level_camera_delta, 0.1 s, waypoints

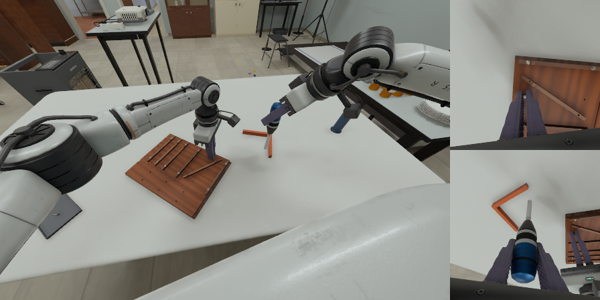R 148 308 392, -34 84 42, -78 0 -63, 37. L -52 456 358, -1 100 0, -28 0 -96, 6. Base. Head -20 50. Camera 493, 0 77 64, 100 0 0

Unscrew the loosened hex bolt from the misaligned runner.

R500499500500499500490 L501500500501446499494 E501501
